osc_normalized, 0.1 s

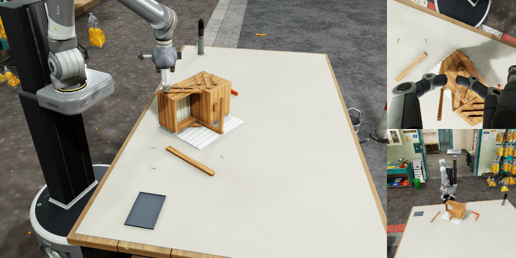R 459 132 222, -3 5 -100, -55 84 6, 16, tips 0 -21 157, 30 124 157, 0 19 160, -30 124 157. Base. Camera 1168 -934 855, -40 73 -55, 88 48 0

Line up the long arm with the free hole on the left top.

[-0.019, 0.053, -0.023, 0.000, 0.000, 0.000, 0.78, 0.000, 0.000, 0.000, 0.000, 0.000, 0.000, 0.000, 0.000, 0.000, 0.000, 0.000, 0.000, 0.000, 0.000, 0.000]
